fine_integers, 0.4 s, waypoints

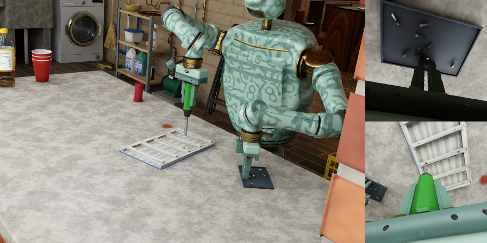R 539 7 955, -1 0 -100, 0 -100 0, 31. L 516 266 775, 0 0 -100, 70 71 0, 8. Base. Camera 1642 1023 1415, -69 -64 -34, -70 70 9
53949,720,95468,31379,-2,-81,3067,51619,26569,77505,-11875,-29078,-65,789,0,0,0

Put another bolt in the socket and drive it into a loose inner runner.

53944,715,95540,31376,0,-73,2070,51559,26582,77440,-11871,-29064,-59,0,11,2,0
